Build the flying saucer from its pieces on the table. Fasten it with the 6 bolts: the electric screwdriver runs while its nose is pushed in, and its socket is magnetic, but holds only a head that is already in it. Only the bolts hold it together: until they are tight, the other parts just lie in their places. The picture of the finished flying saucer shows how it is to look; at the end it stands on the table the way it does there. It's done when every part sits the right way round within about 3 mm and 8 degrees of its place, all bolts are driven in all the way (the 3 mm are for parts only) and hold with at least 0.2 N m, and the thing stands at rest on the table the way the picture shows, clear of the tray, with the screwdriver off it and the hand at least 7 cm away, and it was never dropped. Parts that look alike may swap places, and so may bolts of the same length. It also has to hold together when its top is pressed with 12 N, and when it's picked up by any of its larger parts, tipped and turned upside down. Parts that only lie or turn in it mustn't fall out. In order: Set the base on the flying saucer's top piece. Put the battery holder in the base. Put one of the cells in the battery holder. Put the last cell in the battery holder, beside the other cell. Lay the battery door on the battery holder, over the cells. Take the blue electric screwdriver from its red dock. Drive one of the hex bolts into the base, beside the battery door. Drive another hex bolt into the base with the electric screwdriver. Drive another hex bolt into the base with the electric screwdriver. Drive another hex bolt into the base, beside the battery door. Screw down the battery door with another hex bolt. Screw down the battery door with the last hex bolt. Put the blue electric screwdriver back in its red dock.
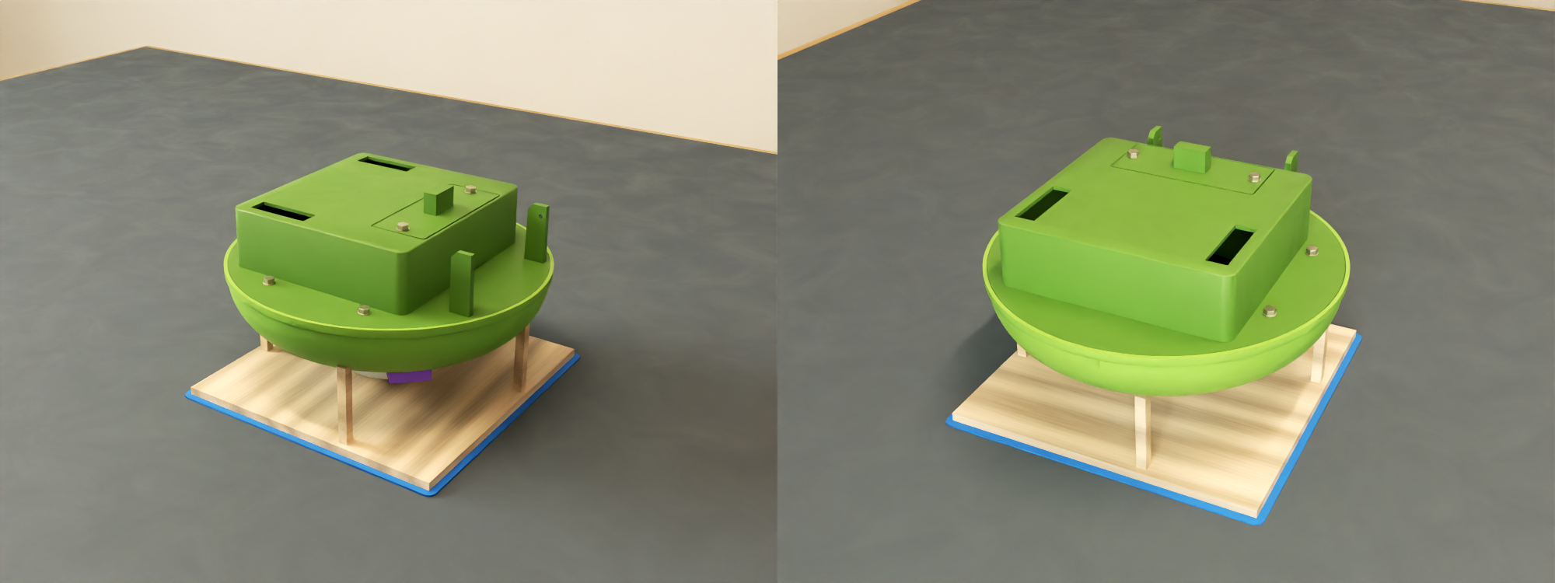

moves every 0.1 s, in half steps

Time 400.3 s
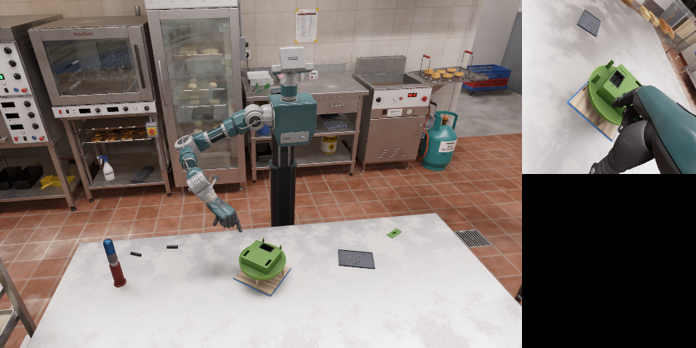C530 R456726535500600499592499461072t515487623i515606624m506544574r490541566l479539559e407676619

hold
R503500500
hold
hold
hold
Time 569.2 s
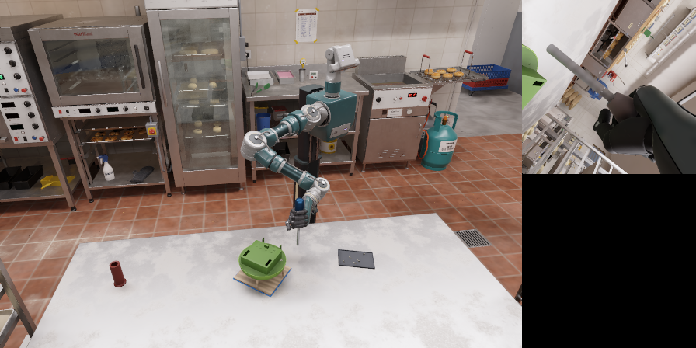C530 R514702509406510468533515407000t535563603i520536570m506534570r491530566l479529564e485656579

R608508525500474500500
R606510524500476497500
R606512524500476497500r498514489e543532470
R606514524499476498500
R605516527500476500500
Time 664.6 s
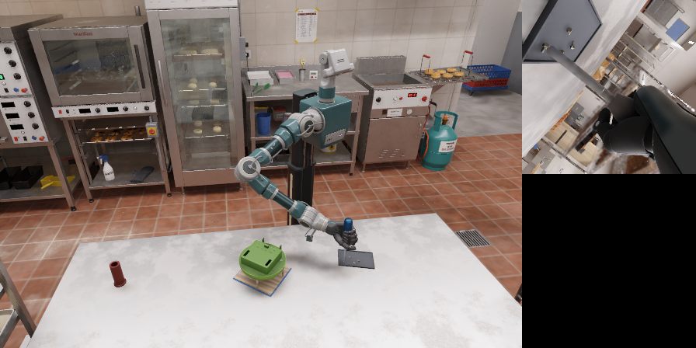C530 R582736510540511409590516541000t535563603i520536570m506534569r491531565l479529563e477677567

R500508503
R498504501501504502500
R496500501501510502500
R490500500500520500500
R486500499500530500500
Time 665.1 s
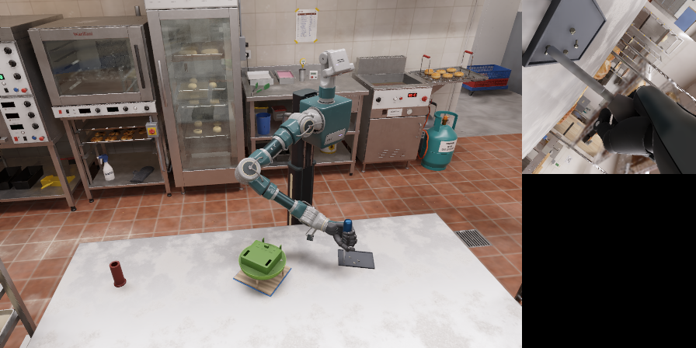C530 R580736509533511406593515534000t535563603i520536570m506534569r491531565l479529563e478679568

R482500500498538501500
R480498501498540501500
R480498501498540501500
R480498501500538500500
R480498504501538502500m500512490
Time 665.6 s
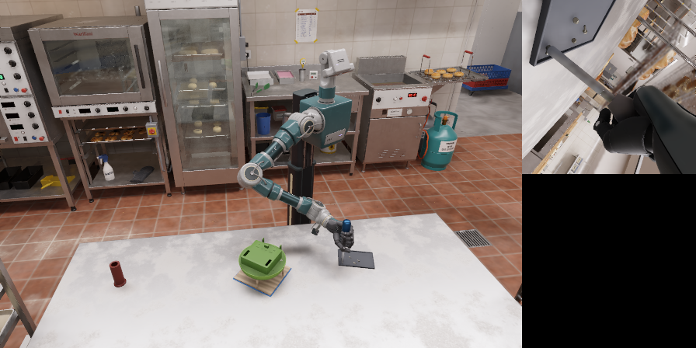C530 R573736508496511401599515498000t535563603i520536570m506535569r491531565l479529563e480685569

R481498505501540502500i501509485
R482498507498540501500
R484498506497538500500
R484498506500532500500
R485498504500526500500
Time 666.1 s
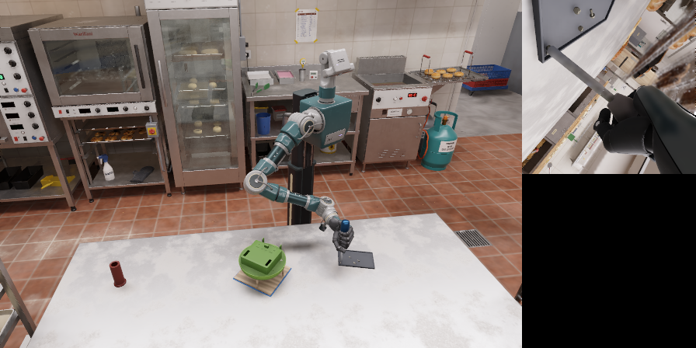C530 R567736509465512407593516467000t535563603i520536569m506534569r491531565l479529563e485696572

R487498506500522500500
R488500507500522500500
R492498506498518501500
R495496504498510501500
R500494503498504501500m499512491
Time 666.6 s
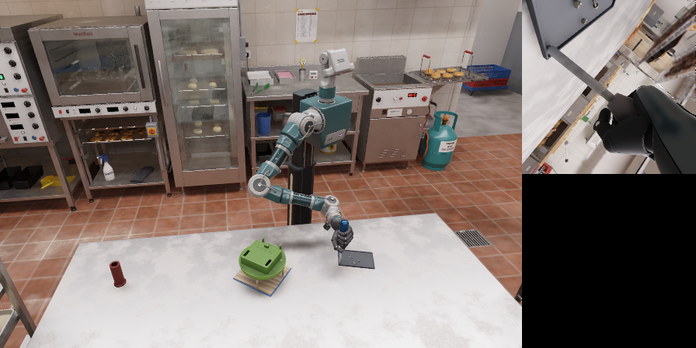C530 R564736510452511413587516454000t535563603i520536569m506534569r491531565l479529563e489701573

R501490502l500510484
R504482502
R507478502500494503500
R518482503499486511500
R527490504498478517500
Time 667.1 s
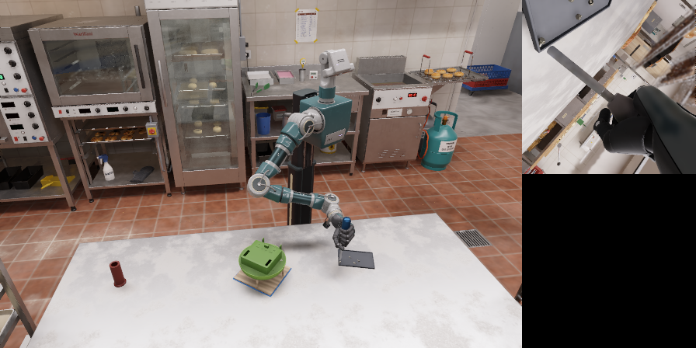C530 R567733510457507410589521459000t535563603i520536569m505534569r491531565l479529563e488700572

R534494506497472521500
R535496508496470524500r498513489
R535498508496470524500
R535500510498470523500e496476483
R534500513498470523500
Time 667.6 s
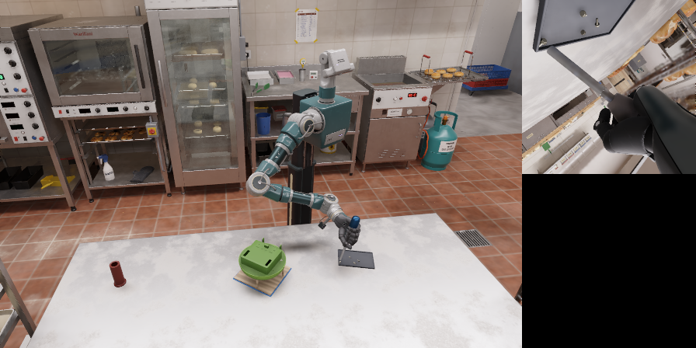C530 R577732512482497402590539482000t535563603i520536569m505534569r491531565l479529563e488696569

R533502515498470523500
R532504517498470523500
R532504517496470524500m500512490r499513489
R531506519498470525500
R529508520499470524500
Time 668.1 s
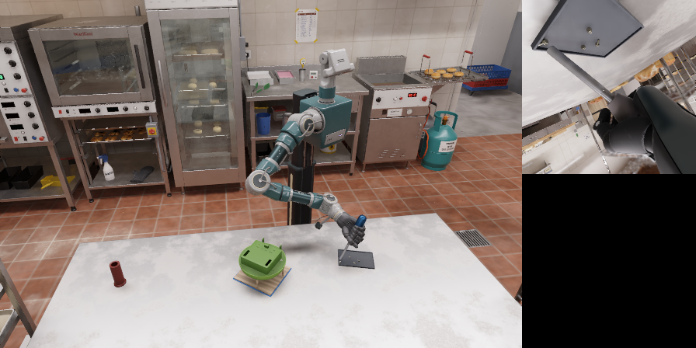C530 R586734516509493401581558503000t535563603i520536569m506534569r491531565l479529563e488692566

R528510524498468523500
R526510525498468523500
R523510525498470525500
R522512526498470525500
R520514527499470524500
